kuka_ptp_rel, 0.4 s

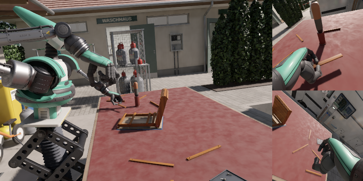R joints 65 137 -37 134 120 -56 11, 326 -391 353, 0 0 -100, 100 0 0, 13, tips 17 27 107, 17 66 108, 7 44 74, -10 40 66, -21 39 59. L joints 60 109 -94 125 15 -21 112, 375 422 36, 20 -32 -93, -85 -52 -1, 2, tips 18 -33 107, 19 -57 109, 6 -44 66, -10 -42 59, -22 -41 54. Torso joints 229. Base. Camera 357 -1045 481, 11 97 -22, 99 -14 -9

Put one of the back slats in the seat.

R: PTP_REL {A1 0.14, A2 0.09, A3 -0.06, A4 0.06, A5 0.06, A6 -0.03, A7 -0.06}
R: GRIP(13.0)
L: PTP_REL {A1 -4.75, A2 -7.55, A3 11.08, A4 3.90, A5 10.40, A6 -5.53, A7 -14.95}
L: GRIP(0.0)
